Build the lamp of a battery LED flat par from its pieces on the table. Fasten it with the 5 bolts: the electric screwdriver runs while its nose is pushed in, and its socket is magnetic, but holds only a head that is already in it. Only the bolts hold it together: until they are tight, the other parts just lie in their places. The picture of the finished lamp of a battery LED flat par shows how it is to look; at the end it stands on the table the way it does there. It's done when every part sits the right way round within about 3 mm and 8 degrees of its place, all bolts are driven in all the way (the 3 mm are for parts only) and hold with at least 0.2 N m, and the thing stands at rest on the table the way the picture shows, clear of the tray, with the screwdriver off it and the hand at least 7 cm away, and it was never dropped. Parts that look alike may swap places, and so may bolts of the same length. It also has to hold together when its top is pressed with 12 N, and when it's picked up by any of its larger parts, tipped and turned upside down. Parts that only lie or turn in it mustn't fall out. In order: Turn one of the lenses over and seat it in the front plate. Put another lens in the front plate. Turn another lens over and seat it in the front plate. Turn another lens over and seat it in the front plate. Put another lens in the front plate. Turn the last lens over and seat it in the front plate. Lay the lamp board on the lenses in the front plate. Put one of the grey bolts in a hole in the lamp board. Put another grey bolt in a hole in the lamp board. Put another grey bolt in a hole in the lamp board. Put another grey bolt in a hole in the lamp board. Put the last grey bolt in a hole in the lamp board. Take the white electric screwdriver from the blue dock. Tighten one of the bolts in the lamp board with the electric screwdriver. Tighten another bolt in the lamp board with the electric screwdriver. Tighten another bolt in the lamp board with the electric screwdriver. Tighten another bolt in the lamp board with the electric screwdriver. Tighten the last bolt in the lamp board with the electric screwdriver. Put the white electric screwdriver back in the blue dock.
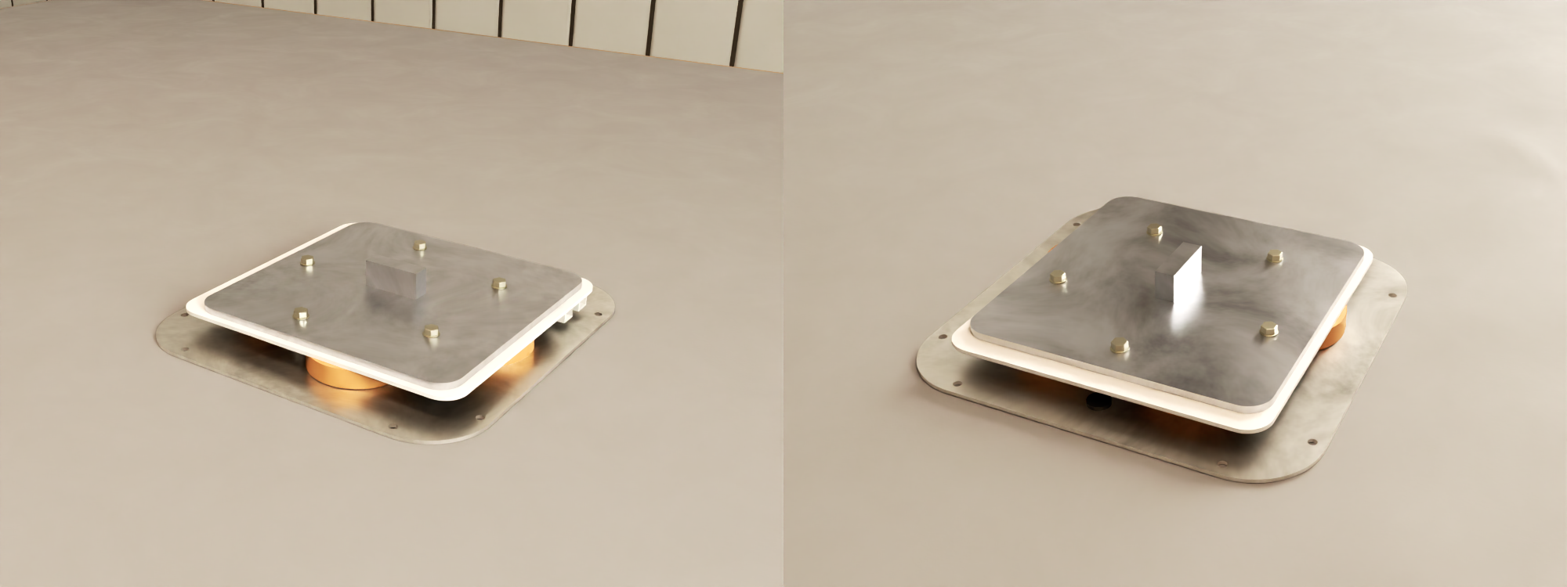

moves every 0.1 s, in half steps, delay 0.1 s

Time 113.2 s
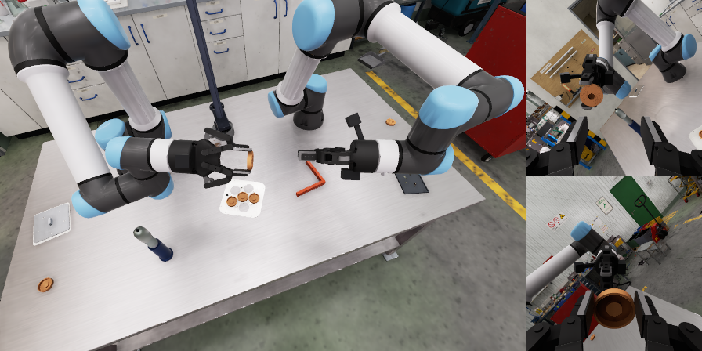C555 R485604333599501488491569428042 L519610342401505510511571570055

R498552529480498521500 L568542569496500476500
R497550528478498524500 L568542569498502473500
R498546527476496528500 L570542570497502470500
R499542525476494528500 L571542571497502470500
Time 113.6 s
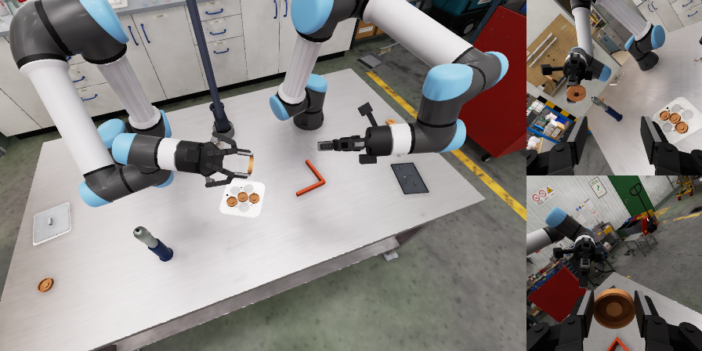C555 R485615338598514489483555418042 L534620357403521510522569569055

R497540524476494528500 L571544571497502470500
R495540523476494528500 L571544571497502470500
R497540524476492528500 L571542571495502469500
R497540524476490528500 L570542570497502470500
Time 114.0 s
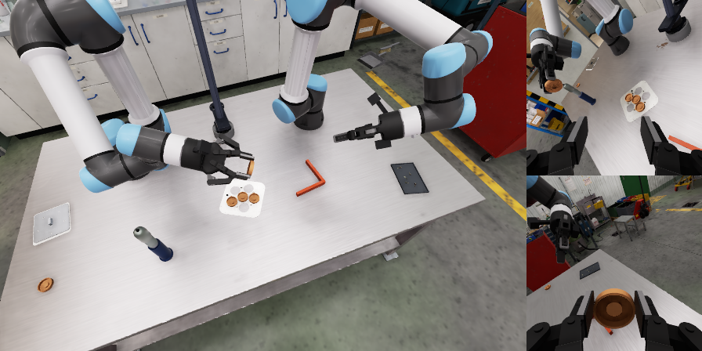C555 R484624344595531490479534408042 L550629373409540509535565567055

R495540523476490528500 L570542570497502470500
R495540523479488527500 L571542569497502470500
R495540523479488527500 L571542569497502470500
R495540523479486527500 L570544570497502470500
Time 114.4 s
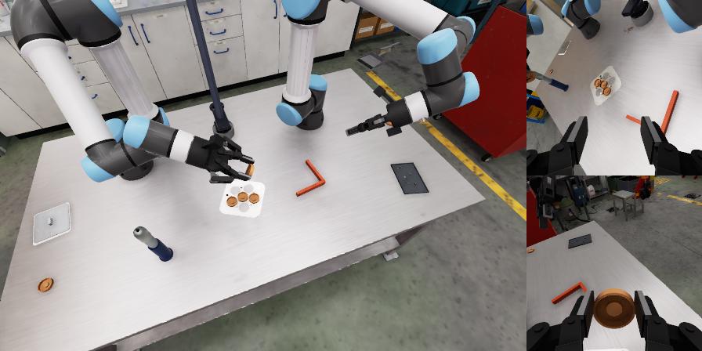C555 R483633349588547491483514402042 L565639388419558508548558566055

R495540523479484527500 L571544569497502470500
R497540524480484525500 L571544569497502470500
R498538522480484525500 L571542569497502470500
R495540523482482526500 L572542570499500471500
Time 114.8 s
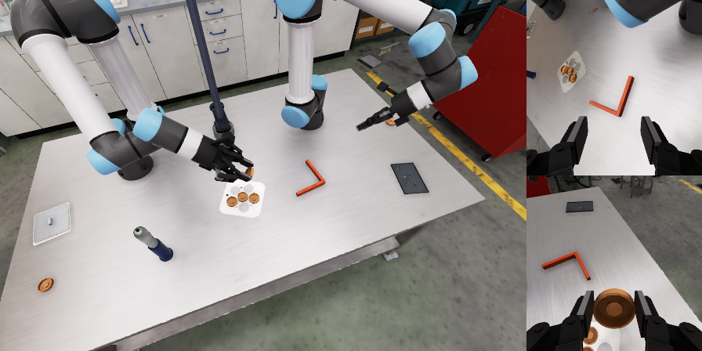C555 R483642354579561493494496400042 L581648404432573506558549564055

R495540523483480525500 L572542567499500471500
R495538523483480525500 L571544569498502468500
R496538521484480526500 L571544569498502468500
R498540522485478524500 L572544570499502471500
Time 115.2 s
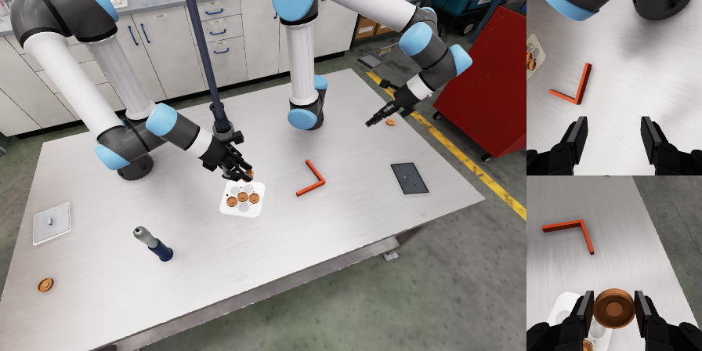C555 R482651359567574494511483402042 L596658419448585504567538564055

R497540524485478524500 L572542570499502471500
R495540523487478525500 L571540569499502471500
R494540522487476525500 L572542570497500470500
R495540523488474523500 L572542570497500470500
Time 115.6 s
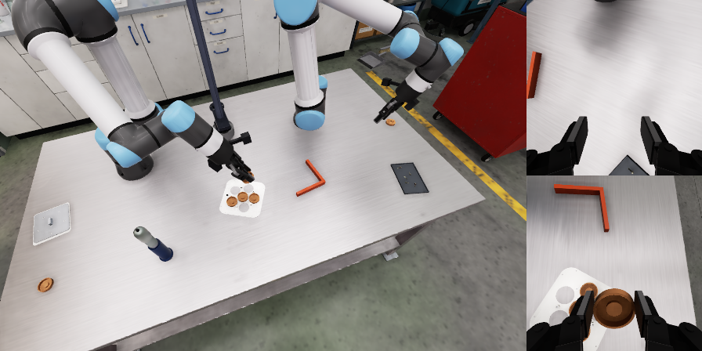C555 R481660364553585496532476408042 L612667434465594503573526563055

R495540523491474523500 L572540570499502471500
R495540523493474524500 L573540568499502471500
R497538524491474523500 L573540568499500471500
R497538524494474522500 L573540568499500474500
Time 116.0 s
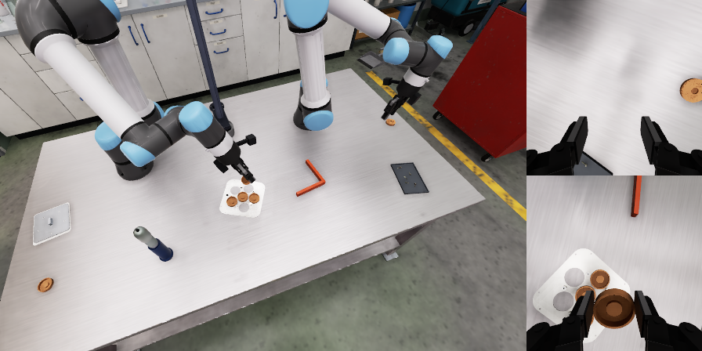C555 R480669369538593499553477419042 L628676449484599500577512563055

R495536523494474522500 L572542567499500478500
R495538523495472523500 L567542567500500484500
R497540524496472521500 L561542561501502487500
R496544526499472521500 L546546544501502491500
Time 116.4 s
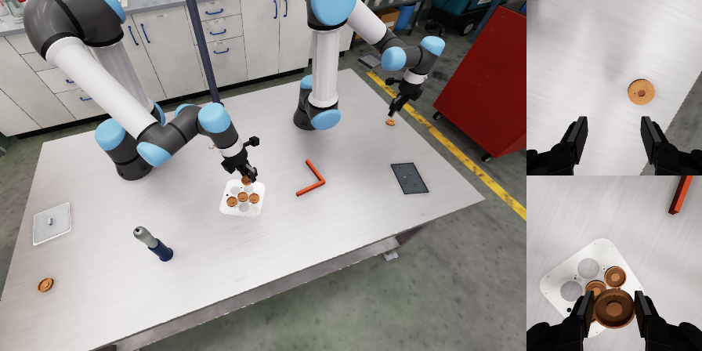C555 R479677374522598501572485433042 L643685464496600499578503563055

R496546526499474521500 L528548527501500494500
R496550530500476519500 L513540513
R494556529500478516500 L505530503
R496556521501486510500 L501516498
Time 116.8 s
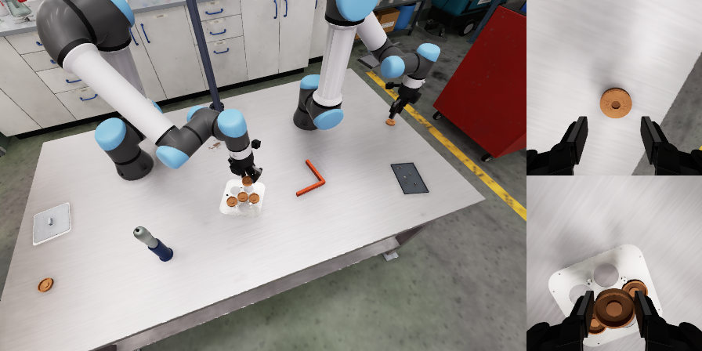C555 R478688380506600503586496448042 L648694470499600500578501563055

R498554515
R499546509500498500500 L500500500
R501532503
hold
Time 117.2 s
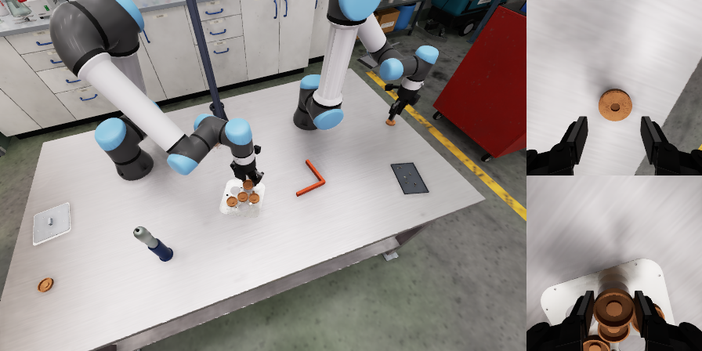C555 R478699383503600504588500453042 L648696469500600500578500563055

R500502500
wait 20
R500502500
R500510500503500499500
R500516500507500497500
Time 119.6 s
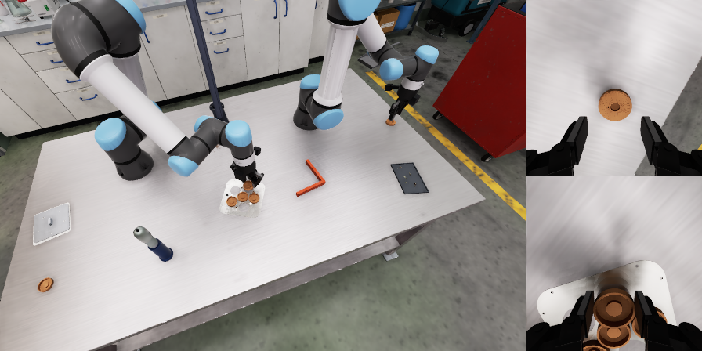C555 R478700383503600504588499453042 L648696469500600500578500563055

R500516500505500499500
R500512500503500499500
R499508502
hold
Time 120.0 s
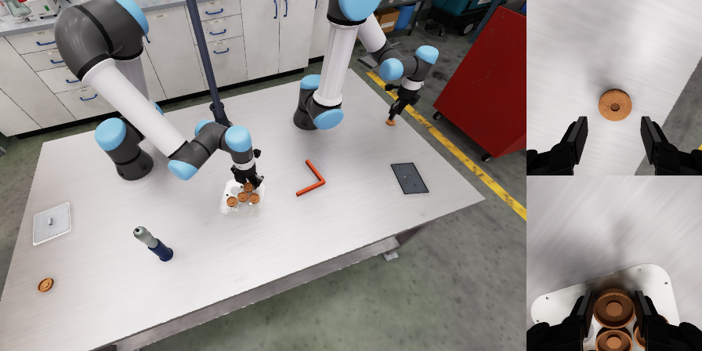C555 R478704383504600507588500453042 L648696469500600500578500562055

R498502499
hold
R499502497499500502500
R498502496497500501500
R498502496495500501500
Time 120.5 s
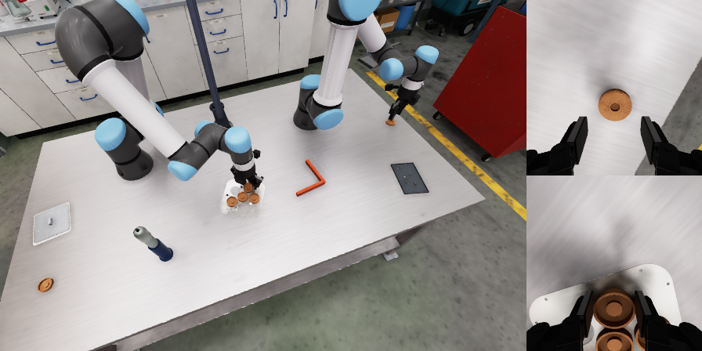C555 R478704383504600507588500453042 L648696469500600500578500563055

R498502499493500503500
R500502500493500503500
R500502500495500504514
R501502498496500502513
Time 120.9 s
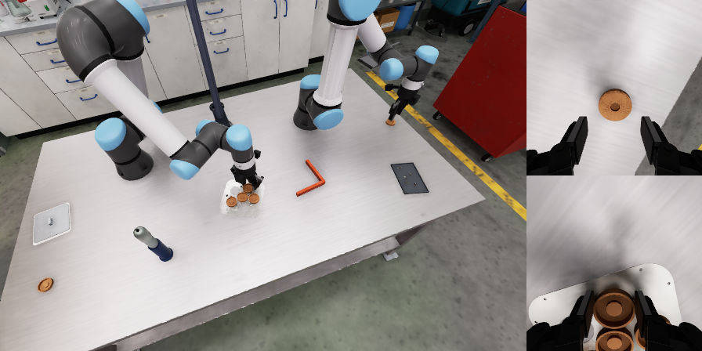C555 R477705382502600503588499453042 L648696469500600500578500563055

hold
hold
hold
hold
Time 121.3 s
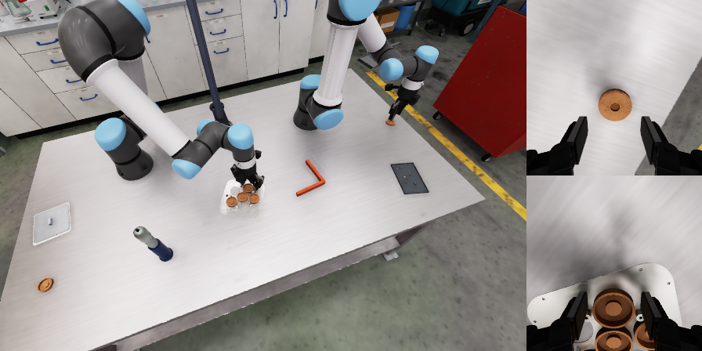C555 R477705382501600501588500453055 L648696469500600500578500563055

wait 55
R498488499
R498472499
R484460495
R461458488
R436468478502504501500
